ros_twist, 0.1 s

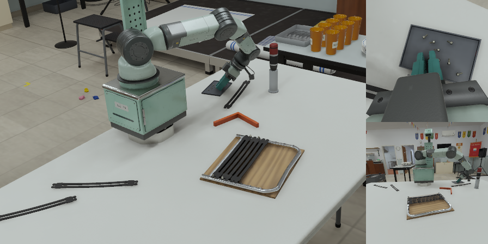R -14 469 22, -49 -41 -77, -63 77 -1, 11. Camera 1361 -1194 1006, -62 63 -47, 74 67 -8

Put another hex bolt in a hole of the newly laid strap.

twist: {linear: {x: 0.000, y: 0.000, z: -0.011}, angular: {x: 0.00, y: 0.00, z: 0.00}}
gripper: {position: 0.011}
